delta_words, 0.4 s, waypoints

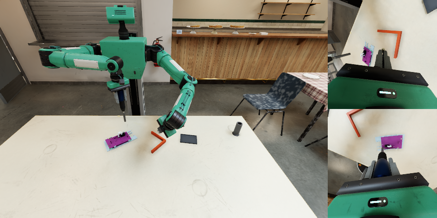R -244 452 755, 2 100 -3, -77 0 -64, 37. L -14 599 650, -36 79 49, 52 61 -60, 3. Base. Camera 1510, 1 56 83, 100 -1 0

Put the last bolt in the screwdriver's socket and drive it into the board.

R up 1 close 37 L left 73 down 1 near 5 tipaway 20 ccw 18 tipright 7 close 3 B500500500
